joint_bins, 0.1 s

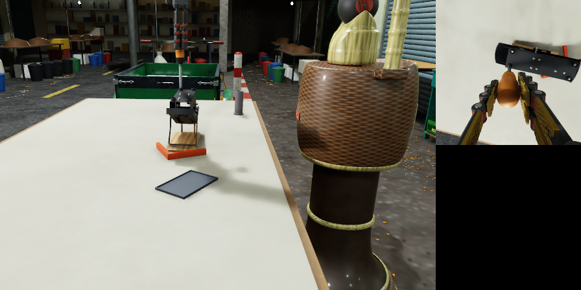R joints -1 20 14 94 -8 50 -8, 633 -19 346, 4 -11 -99, -25 96 -12, 36. Torso joints 301. Base. Camera 454 1289 400, 3 -95 -31, -100 -3 1

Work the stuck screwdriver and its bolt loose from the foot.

128 128 128 128 128 128 128 38 128 128 128 128
